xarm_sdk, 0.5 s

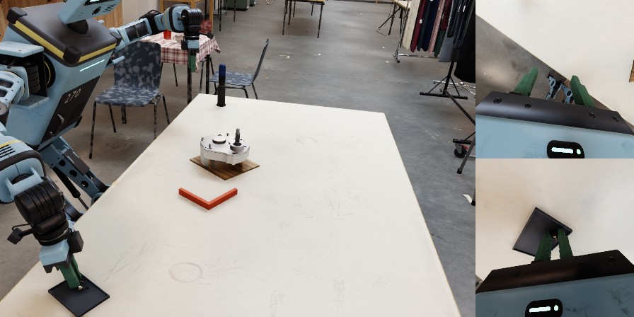R 481 -715 778, 19 8 -98, -37 93 0, 15. L 429 380 999, 0 0 -100, 42 -91 0, 64. Base. Camera 945 -1359 1446, -15 89 -44, 98 19 5
right.set_servo_cartesian([481.4, -715.2, 777.9, 180.0, 12.0, -158.4])
right.set_gripper_position(114)
left.set_servo_cartesian([428.8, 380.0, 998.7, -179.9, -0.1, 24.5])
left.set_gripper_position(498)
base.move(0.0, 0.0, 0.0)

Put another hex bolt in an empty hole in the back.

right.set_servo_cartesian([481.3, -715.5, 777.8, 180.0, 12.0, -158.2])
right.set_gripper_position(0)
left.set_servo_cartesian([428.6, 380.2, 998.7, -179.9, -0.1, 24.5])
base.move(0.2, 0.0, 0.0)
